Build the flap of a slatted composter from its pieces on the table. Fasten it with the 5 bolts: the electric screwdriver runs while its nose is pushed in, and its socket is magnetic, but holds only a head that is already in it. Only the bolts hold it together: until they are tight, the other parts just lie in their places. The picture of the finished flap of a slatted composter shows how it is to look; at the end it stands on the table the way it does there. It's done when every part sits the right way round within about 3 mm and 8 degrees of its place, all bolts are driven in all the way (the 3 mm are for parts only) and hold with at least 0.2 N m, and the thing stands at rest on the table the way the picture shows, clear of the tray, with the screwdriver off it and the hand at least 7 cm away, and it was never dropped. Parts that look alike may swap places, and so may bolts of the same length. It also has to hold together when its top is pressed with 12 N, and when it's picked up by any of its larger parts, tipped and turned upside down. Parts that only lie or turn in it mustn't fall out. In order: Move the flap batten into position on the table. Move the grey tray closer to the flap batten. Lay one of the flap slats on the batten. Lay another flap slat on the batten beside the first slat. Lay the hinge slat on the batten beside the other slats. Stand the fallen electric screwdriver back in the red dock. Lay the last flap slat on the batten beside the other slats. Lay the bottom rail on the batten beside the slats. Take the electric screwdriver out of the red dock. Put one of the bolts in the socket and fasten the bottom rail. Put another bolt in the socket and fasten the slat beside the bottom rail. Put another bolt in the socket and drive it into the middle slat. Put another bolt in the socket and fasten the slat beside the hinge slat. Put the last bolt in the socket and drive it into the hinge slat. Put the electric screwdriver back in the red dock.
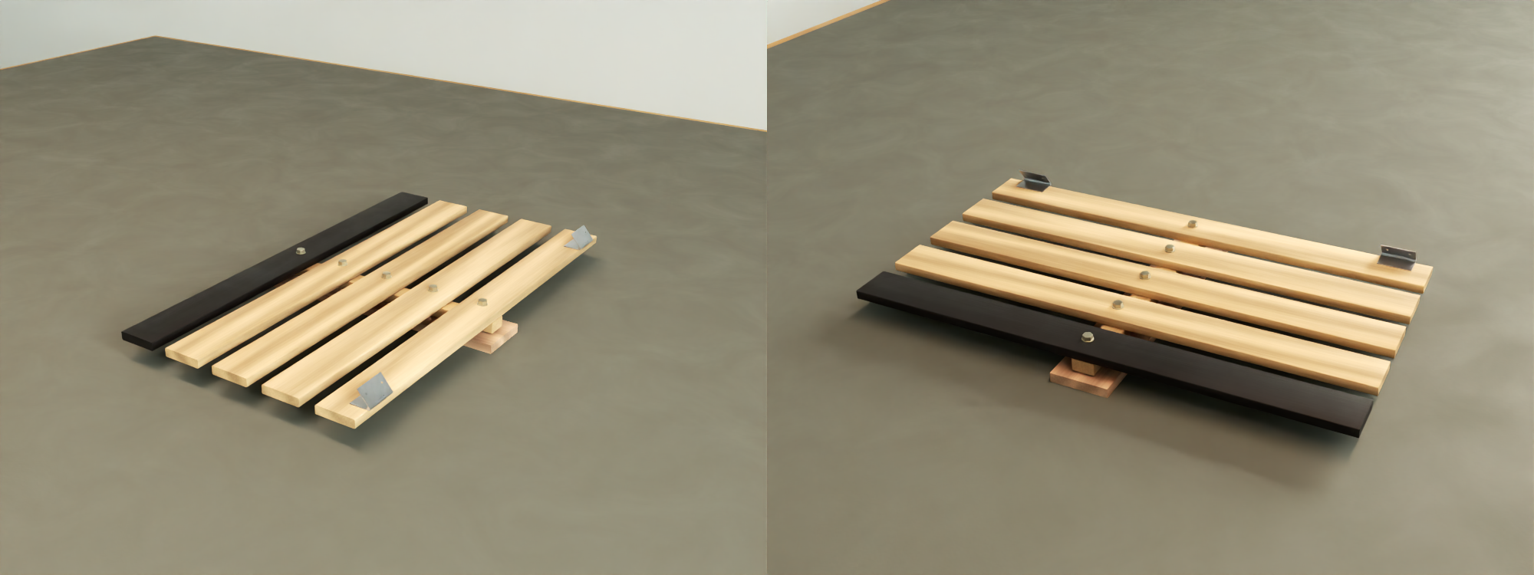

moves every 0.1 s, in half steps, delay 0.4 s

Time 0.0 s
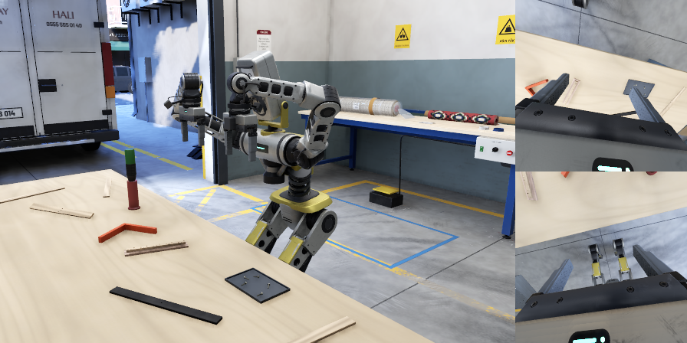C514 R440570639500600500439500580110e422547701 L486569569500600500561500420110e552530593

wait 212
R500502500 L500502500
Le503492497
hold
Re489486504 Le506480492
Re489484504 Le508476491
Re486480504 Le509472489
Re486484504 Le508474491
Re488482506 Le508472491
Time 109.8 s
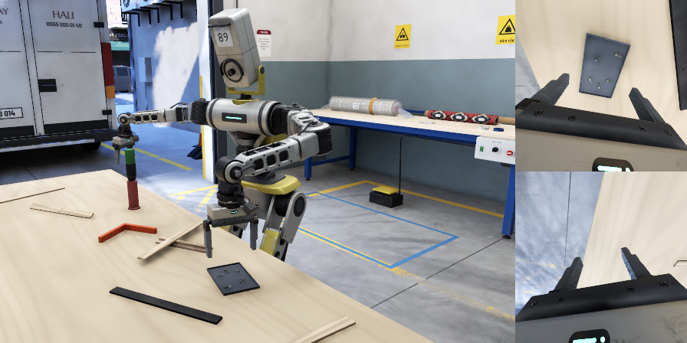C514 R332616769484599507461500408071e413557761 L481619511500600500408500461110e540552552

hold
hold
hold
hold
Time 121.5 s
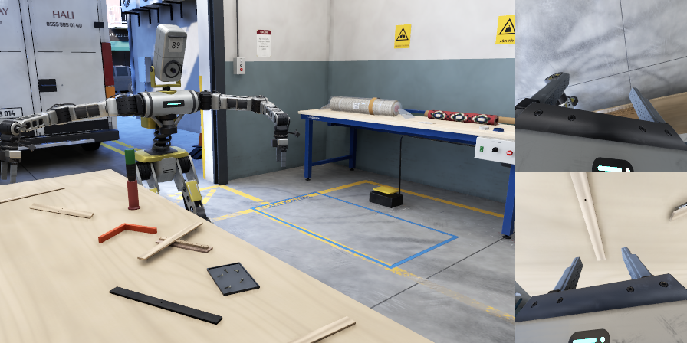C514 R239616684489598486579500439072e268556760 L526619765500600499515499401110e502553832

R544544567513502490500
R538544562512502492496
R526544544509502492500
R515542525e502518510
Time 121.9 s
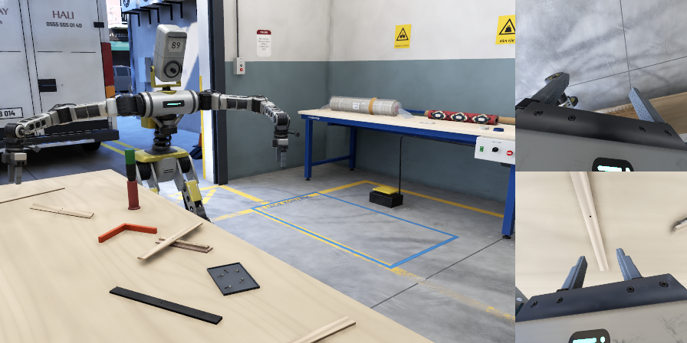C514 R244621691493599491579500438054e267557765 L526619765500600499515499401110e502553832

R505538509
R502530501
R500520500
R498512499
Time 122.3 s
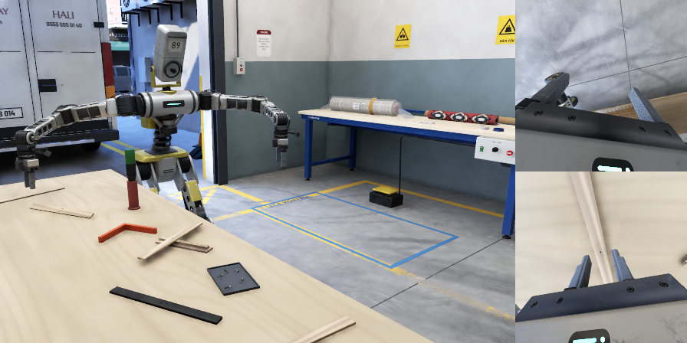C514 R252630703499600499578500437038e267559772 L526619765500600499515499401110e502553832

hold
hold
hold
hold
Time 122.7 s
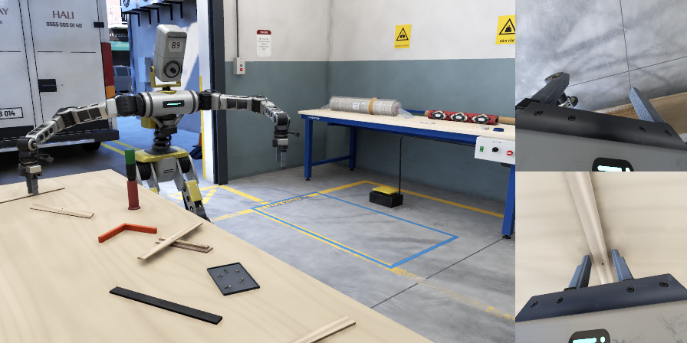C514 R252637704500600499578500437038e267562772 L526619765500600499515499401110e502553832

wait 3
R500500500501500498497
R500500500501500498496
R500500500500500500497
hold
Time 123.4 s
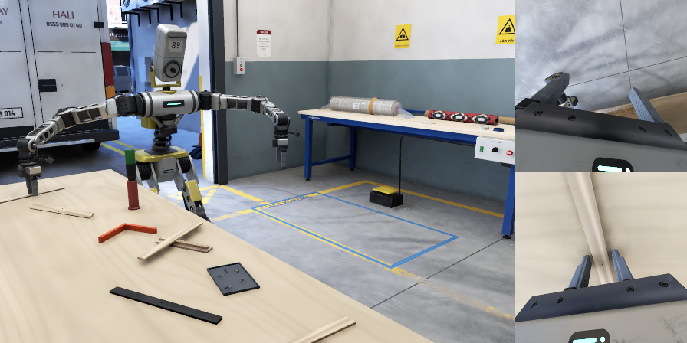C514 R252637704500600499578500437038e268562772 L526619765500600499515499401110e502553832

R500500500500500500497
hold
R500500500500500500497
hold
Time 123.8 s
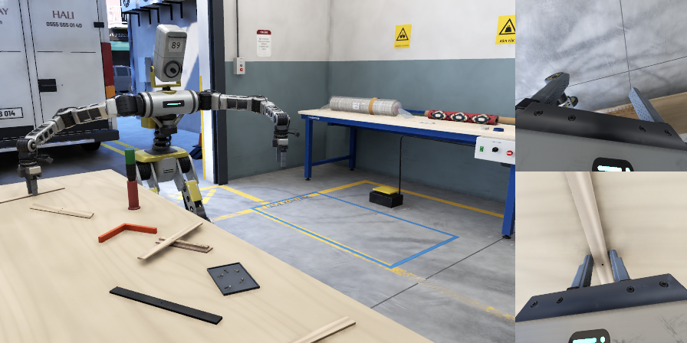C514 R252637704500600500578500437032e268562772 L526619765500600499515499401110e502553832

R500500500500500500497
hold
hold
R500500500500500500496
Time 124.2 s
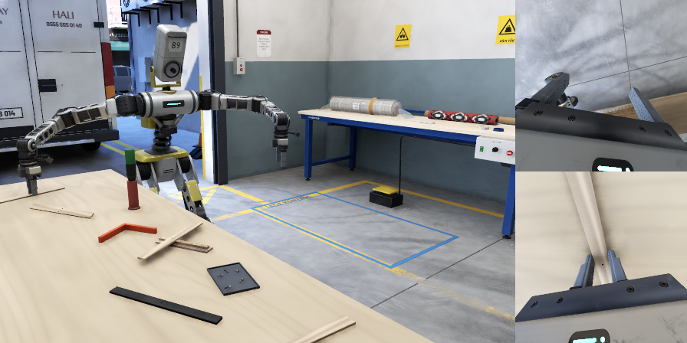C514 R252637704500600500578500437026e268562772 L526619765500600499515499401110e502553832

R500500500500500500508
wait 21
R500500500500500500490
R502494501
R502482501
R500462500
R501440498e497482510
R510422498500492500500
R522414495500482500500e496474507
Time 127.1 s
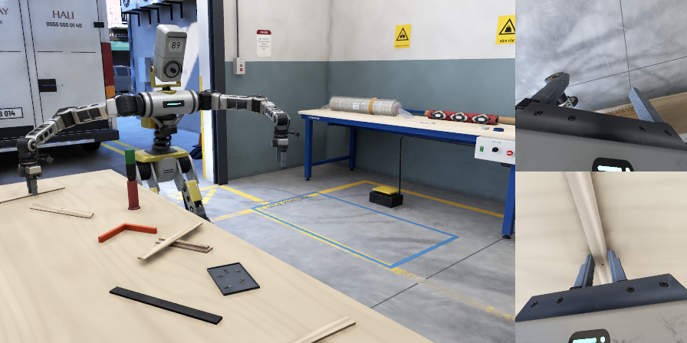C514 R252637704500600500578500437026e267562772 L526619765500600499515499401110e502553832

R543426491502468501500
R564450488502454501500
R577466485501444498500e499490489
R581470483501440498500
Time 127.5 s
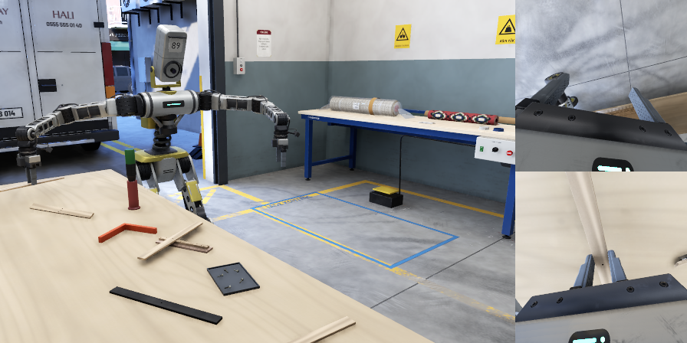C514 R254623704500600499580500440026e267558774 L526619765500600499515499401110e502553832

R582468484500440500500
R583468487500440500500e501494477
R580470488501440498500
R581470486500440497500
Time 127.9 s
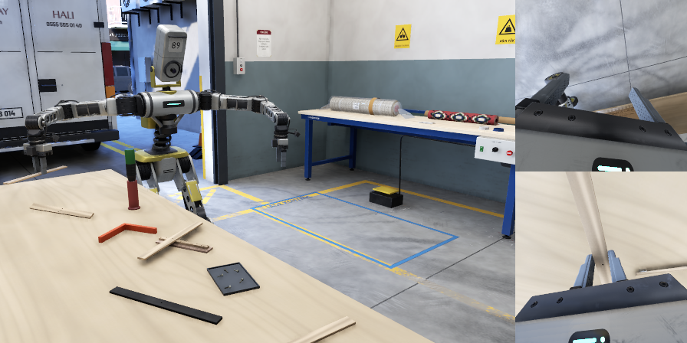C514 R267612701500600500596500471026e266553774 L526619765500600499515499401110e502553832

R581470486501440498500e502498463
R581470486500440500500
R581472486500440500500
R580472488500442500500
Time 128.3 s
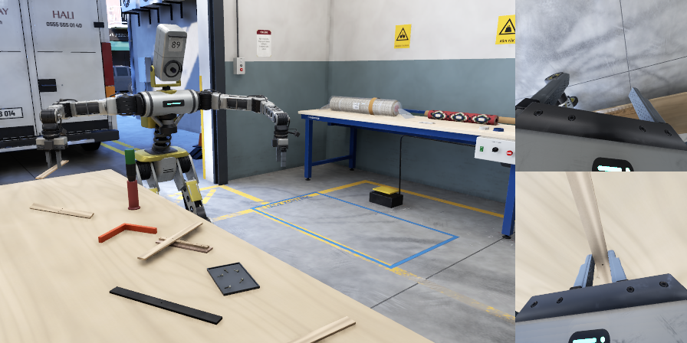C514 R284606698499600500599501515026e266552769 L526619765500600499515499401110e502553832

R576470482500442500500
R576468477501440498500e517500434
R574468470501440498500
R573470464500440500500
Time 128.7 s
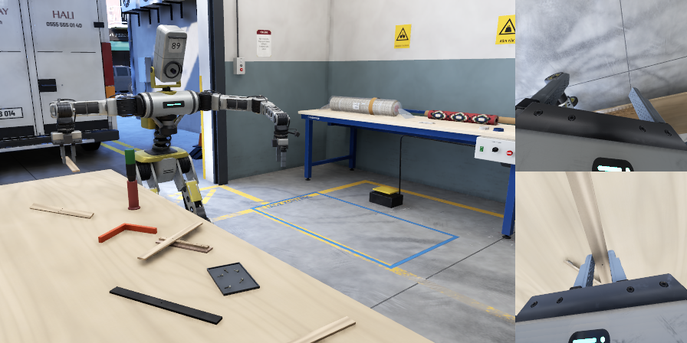C514 R302599695499600499583501557026e267550760 L526619765500600499515499401110e502553832

R570468459500440500500
R568468455500440500500
R563468451498442499500
R563468448498442499500
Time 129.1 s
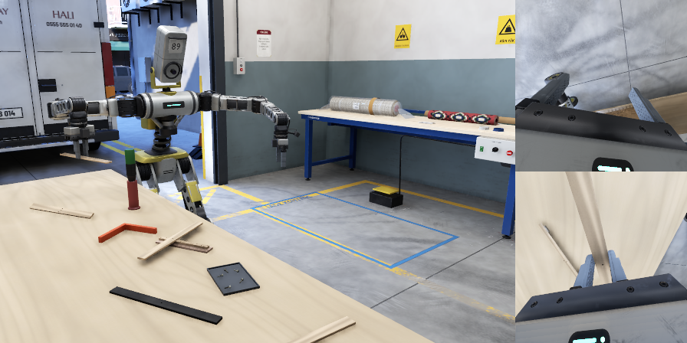C514 R318593690499600500550500586026e271550746 L526619765500600499515499401110e502554833

R560468446500440500500e554484433
R560468443500440500500
R560470443498440499500
R561472444498440499500e564484447
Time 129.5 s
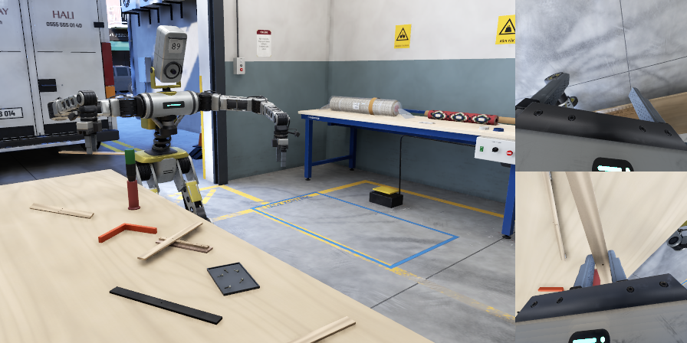C514 R332586680500600499509501600026e280548730 L526619765500600499515499401110e502554833

R563472445500440500500
R563474448499440502500
R562474450497440500500e573480461
R563468451498440499500
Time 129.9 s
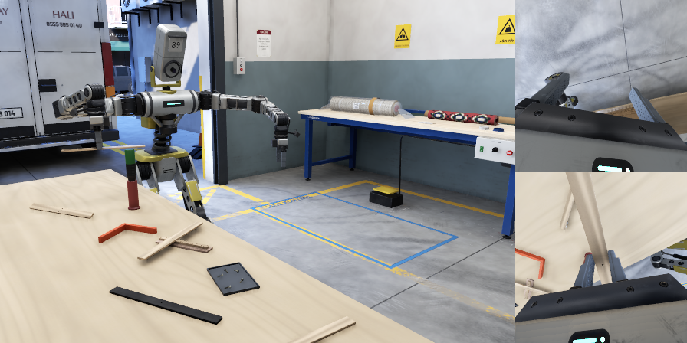C514 R345579668500600500465500594026e292545716 L526619765500600499515499401110e502553832

R558466454498446499500
R550474461500454500500
R535484469499464502500
R522488479497476500500
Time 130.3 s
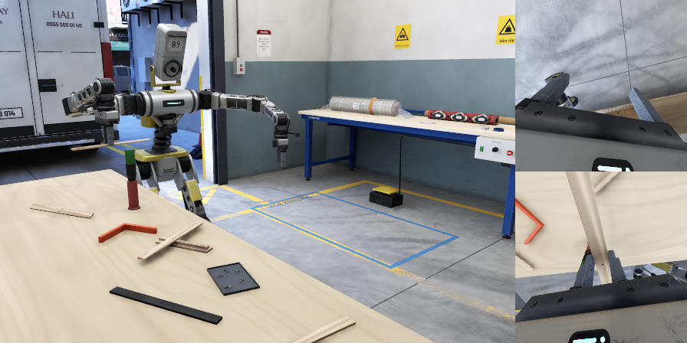C514 R358573656500600500428500569026e307541706 L526619765500600499515499401110e502552832

R511492486498486499500
hold
hold
hold
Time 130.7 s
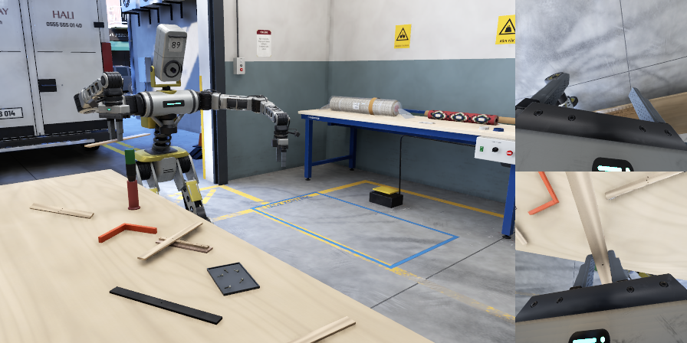C514 R368568649500600500410500544026e322537701 L526619765500600499515499401110e502553832

hold
hold
B504500500
B511500500
B520500500
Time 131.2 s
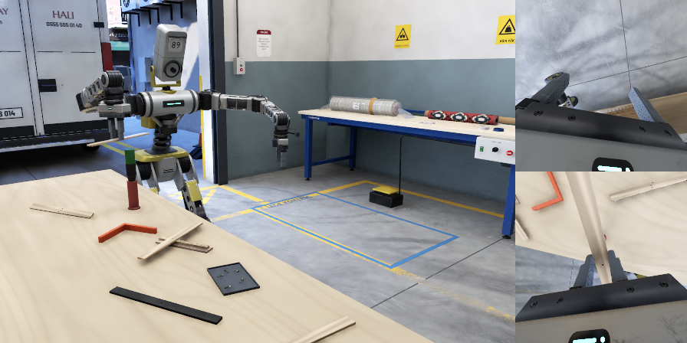C514 R369568648500600499408500540026e325536700 L526619765500600499515499401110e502553832

B529500501
R503500500 L502502501 B538500501
B546500501
R504500498 B553500501
B559500501
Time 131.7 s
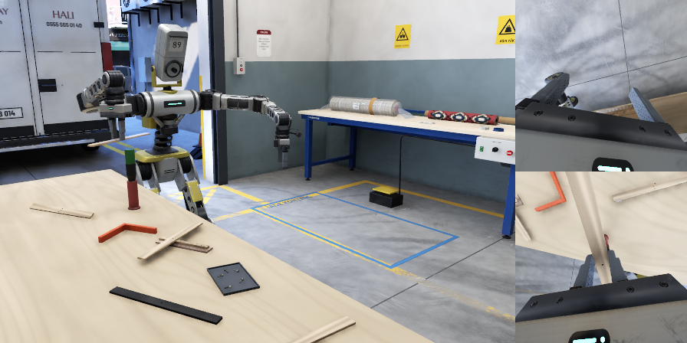C514 R371568645500600499409501540026e327536697 L529619762500600499515499401110e504553829

B564500502
L502500501 B568500502
R503502500 B570500502
R500502500 L500500500 B571500501
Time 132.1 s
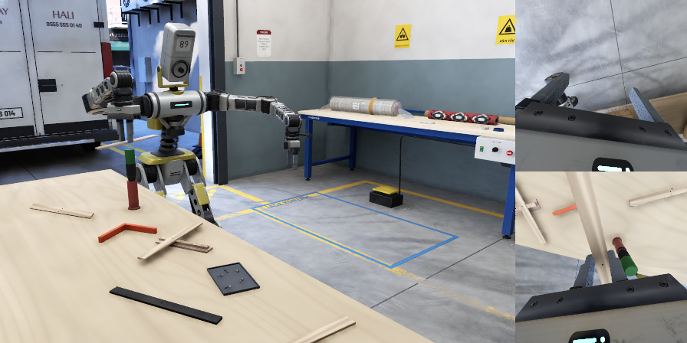C514 R383567630500600499408501540026e339536682 L541619748500600499516499401110e516553815

B571500501
B569500501
B567500502
R502498501 B563500502
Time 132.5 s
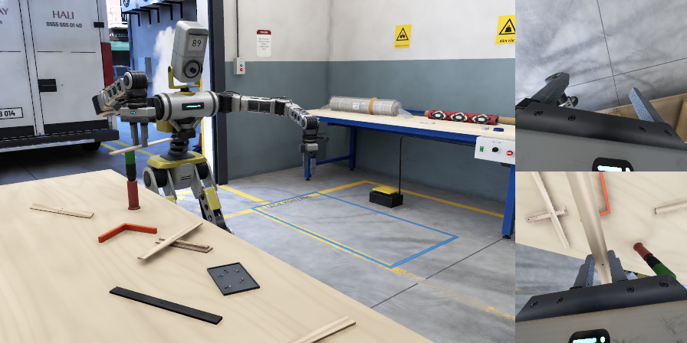C514 R402568607500600499408500540026e358536660 L559619727500600499516499401110e534553794

B559500501
B553500501
B546501501
B538501501
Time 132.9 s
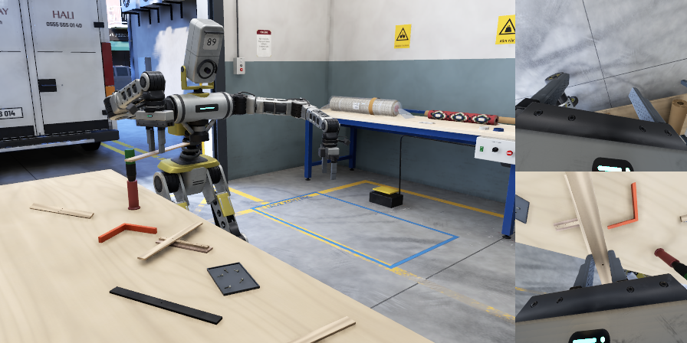C514 R421568584500600499408500539026e377536636 L578619704500600499517499401110e552553771

R497498503 L500498500 B530500501
R496500502 L498498499 B521499500
R494500501 L497498497 B511500500
hold
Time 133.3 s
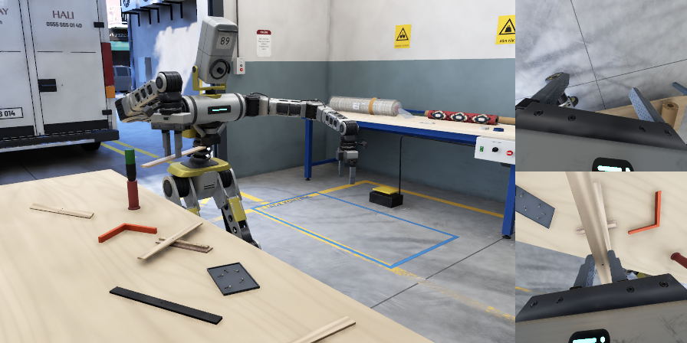C514 R437568566500600500408500539026e392536618 L593619687500600499517499401110e567553754

hold
hold
hold
hold
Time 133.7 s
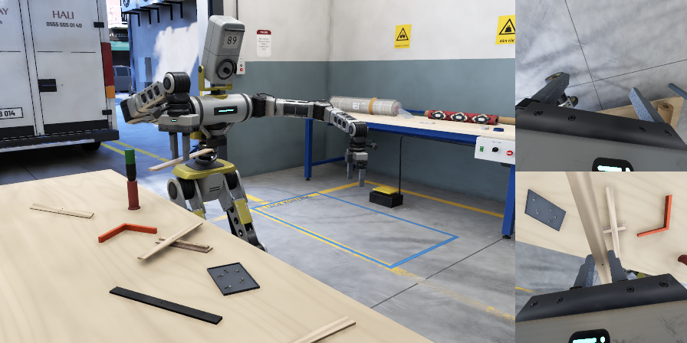C514 R443568559500600500408500539026e398536611 L599619679500600499517500401110e573553746

hold
hold
hold
hold
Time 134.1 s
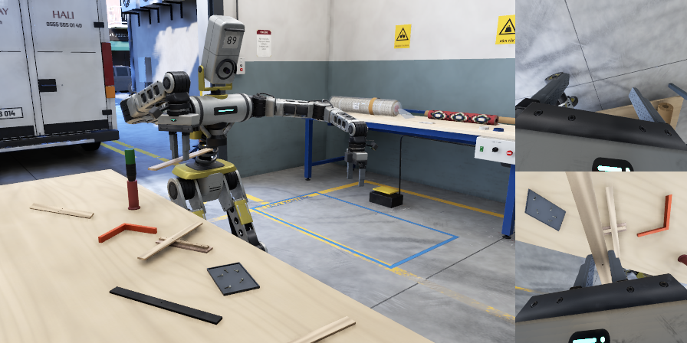C514 R443568559500600499408500539026e398536611 L598619679500600499517499401110e573553746

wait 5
R500510500
R500528500
R499552502
R497576500
R497594500
R496602502
R496604502
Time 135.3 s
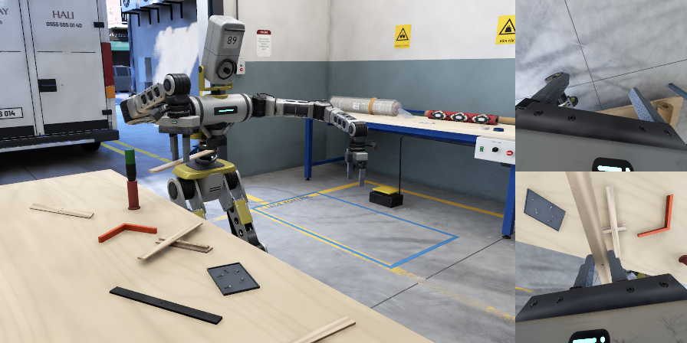C514 R443570559500600499408500539026e397538611 L598619679500600499517499401110e573553746

R499604502
R500604500
R497600500
R496594502
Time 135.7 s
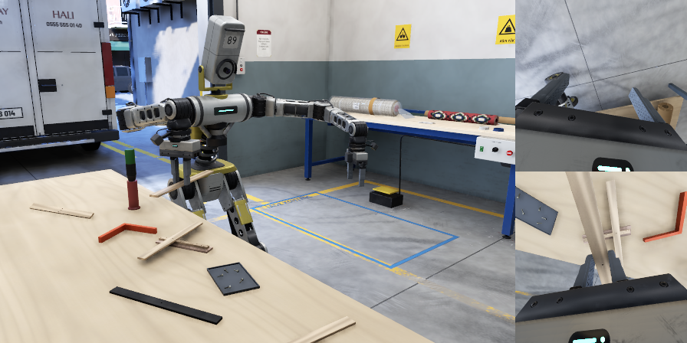C514 R442589559500600499408500539026e393545611 L598619679500600499517499401110e573553746

R496584502
R499570502
R499552502
R497532500500502500500
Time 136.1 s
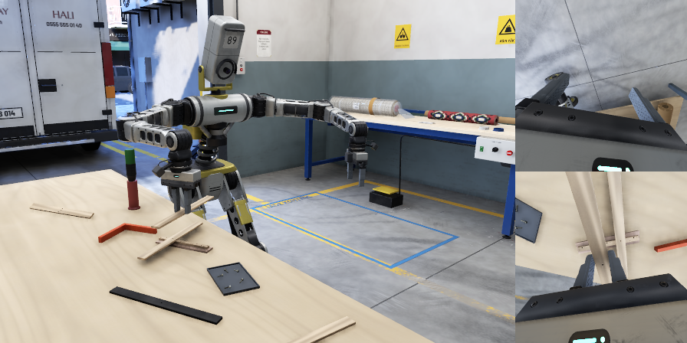C514 R442611559500600499408500539026e392553612 L598619679500600499517499401110e573553746

R498514499
hold
hold
hold
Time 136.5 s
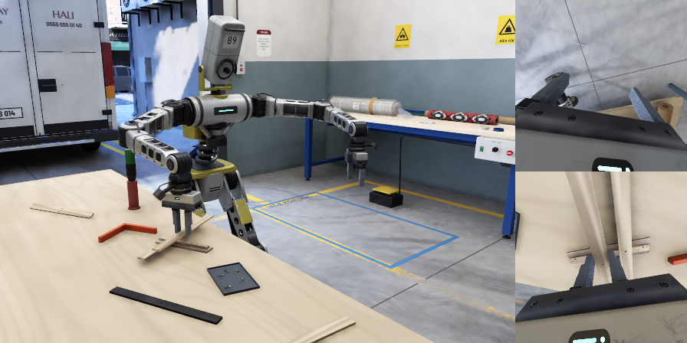C514 R441626560500600499408500539026e393558612 L598619679500600499517499401110e573553746

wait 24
R499500502
R492506504500502500500
R483512505500504500500
R485516503500504500500
R490516502
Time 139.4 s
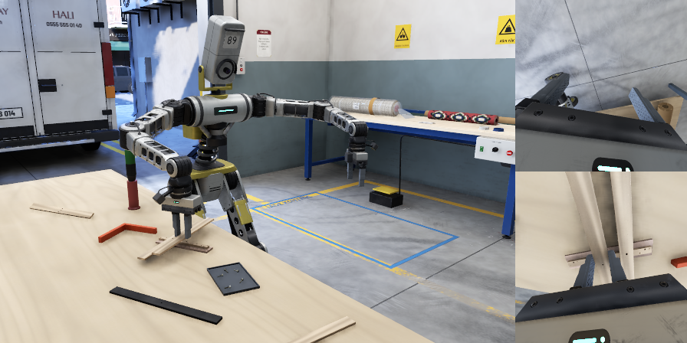C514 R441628560500600500408500539026e393559612 L598619679500600499517499401110e573553746

R497514500500502500500
R500510500
R502506501
R499504502
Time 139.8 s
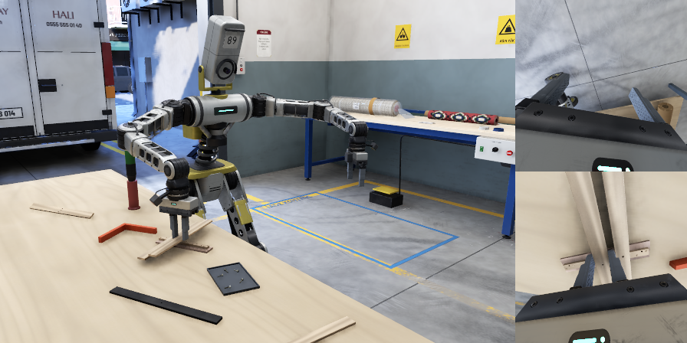C514 R439630560500600499409500541026e391559613 L598619679500600499517499401110e573553746

R499504502
R500504500
R500504500
R500504500
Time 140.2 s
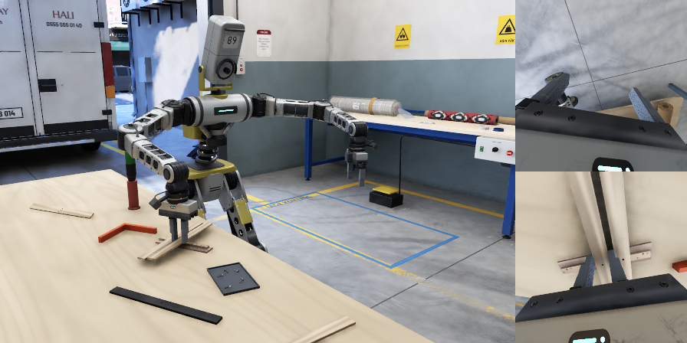C514 R439632561500600499409500542026e391560613 L598619679500600499517499401110e573553746

R500504500
R500504500
hold
hold
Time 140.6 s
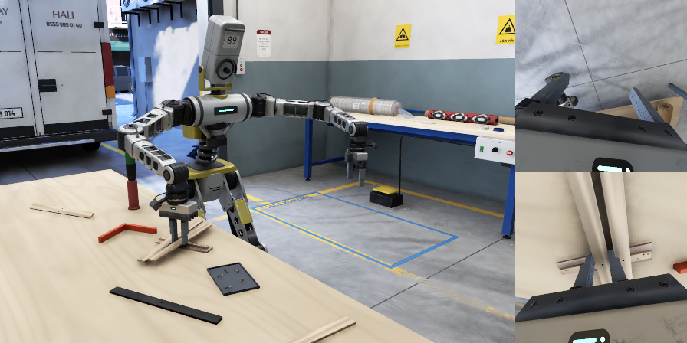C514 R438633561500600499409500542026e391560613 L598619679500600499517499401110e573553746

hold
hold
hold
hold
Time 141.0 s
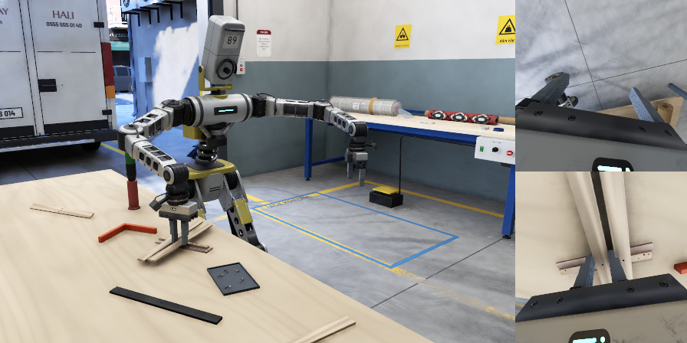C514 R439634561500600500409500542026e392561613 L598619679500600499517499401110e573553746

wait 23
R502502501500500500514
R503500500500500500504
hold
R504496498
R501494498
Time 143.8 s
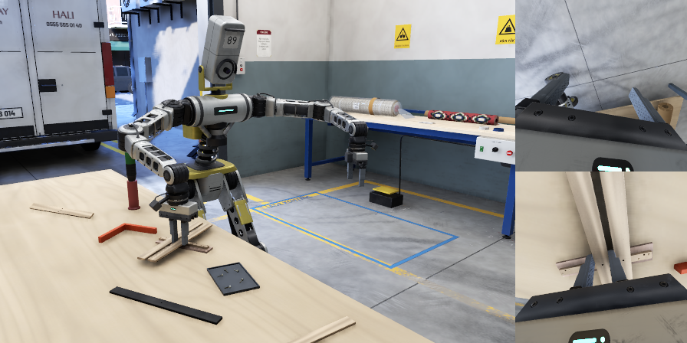C514 R439634561500600500409500542026e392561613 L598619679500600499517499401110e573553746

R500490500
R500486500
R500478500
R500470500
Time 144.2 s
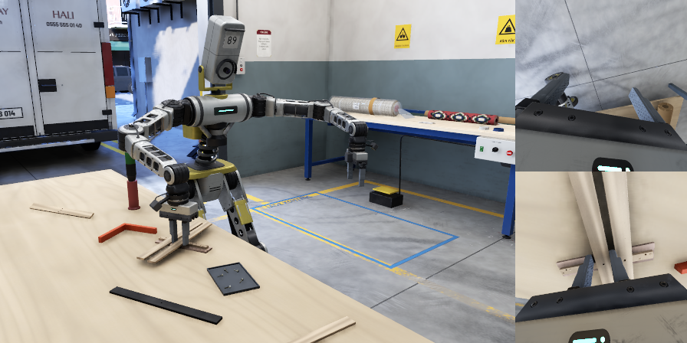C514 R439634561500600500409500542030e392561613 L598619679500600499517499401110e573553746

R500460500
R502454501
R499460502
R500472500
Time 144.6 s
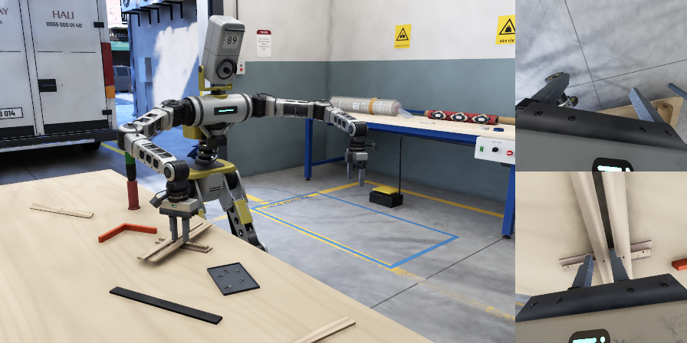C514 R439631561500600499409500542030e391559613 L598619679500600499517499401110e573553746

R500486500
hold
hold
hold
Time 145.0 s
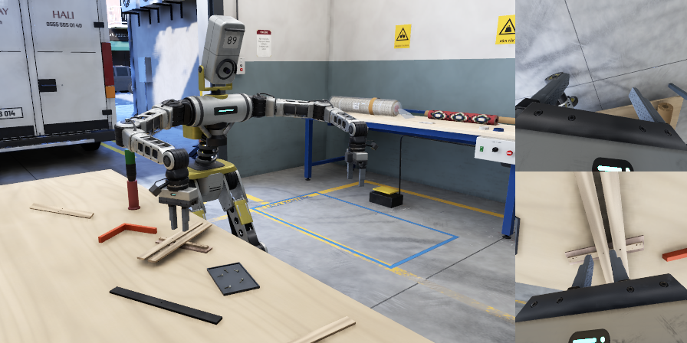C514 R439622561500600499409501542030e389556613 L598619679500600499517499401110e573553746

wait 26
R496500502500502500505
R484500507500510500500
R467498515501520498503
R444498524501532496500
R425500535502542494506
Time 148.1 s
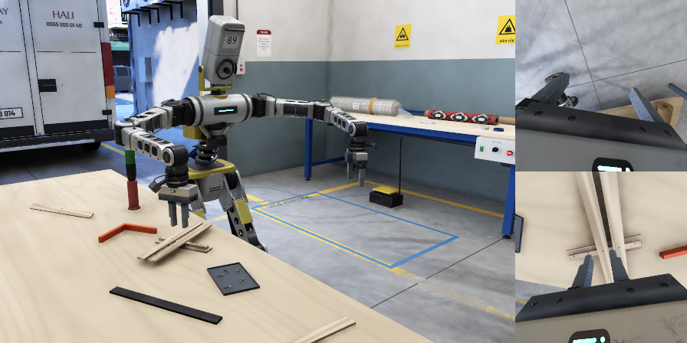C514 R439620561500600500409500542030e389556613 L598619679500600499517499401110e573553746

R409498539504550493500
R402494541504554493506
R399492544504556493500
R399492544504556493505
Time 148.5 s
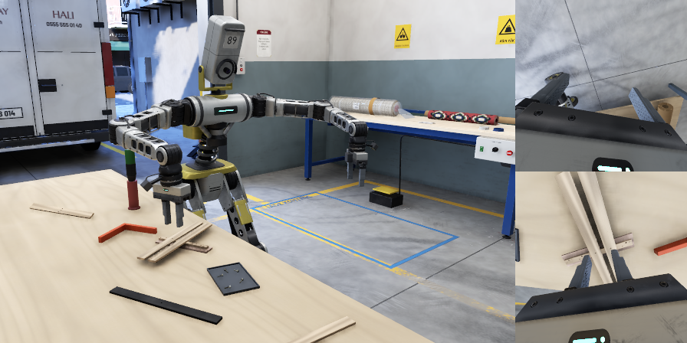C514 R432620564502600500416501554037e382555616 L599619679500600499517499401110e573553746

R398492543505556494500
R399494544504556495506e439472574
R402494544502556494500
R402494544504556493506e451476579
